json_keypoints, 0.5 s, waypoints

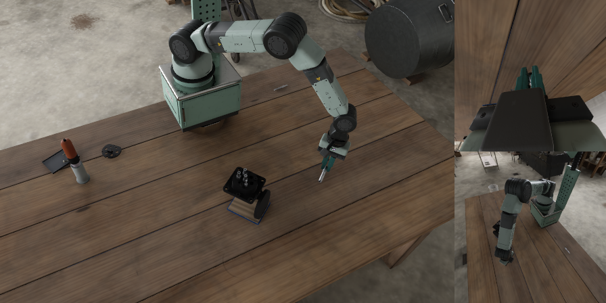R 478 277 75, 6 -8 -99, 81 59 0, 9. Camera 1028 -410 1113, -57 29 -77, 44 90 2
{"arm": {"points": [470.3, 287.2, 193.9, 466.2, 268.5, 74.5, 489.9, 285.7, 74.6]}}

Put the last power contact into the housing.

{"arm": {"points": [471.4, 262.8, 227.8, 464.7, 248.8, 108.3, 484.1, 254.0, 108.3]}}
